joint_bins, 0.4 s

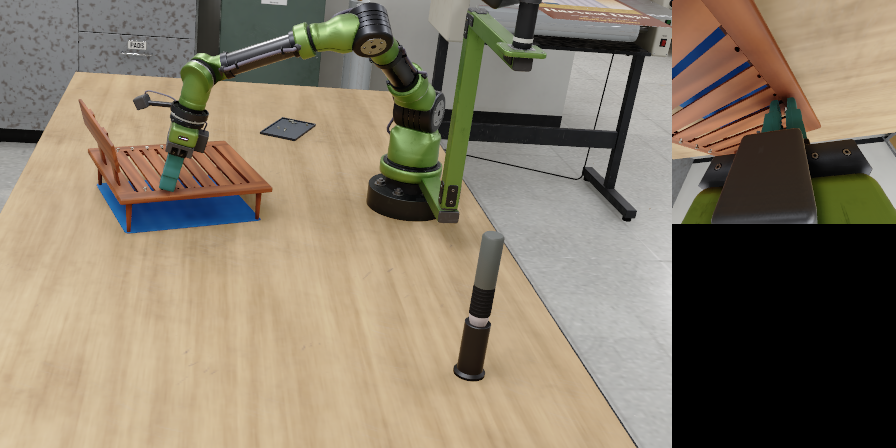R joints -57 49 -57 90 31 61 151, 496 156 91, 24 0 -97, 0 100 0, 11. Camera 432 1802 748, -14 -90 -40, -99 11 10

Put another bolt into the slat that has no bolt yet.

140 110 129 129 103 151 97 30
